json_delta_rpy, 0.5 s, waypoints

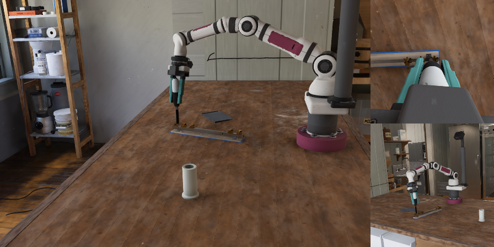R 556 -81 137, 10 23 -97, 91 -41 0, 30. Camera 206 1356 516, 20 -93 -31, -98 -20 -4

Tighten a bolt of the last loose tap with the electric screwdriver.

{"arm": {"position": {"x": 0.1, "y": 0.0, "z": -1.3}, "grip": 0.00}}
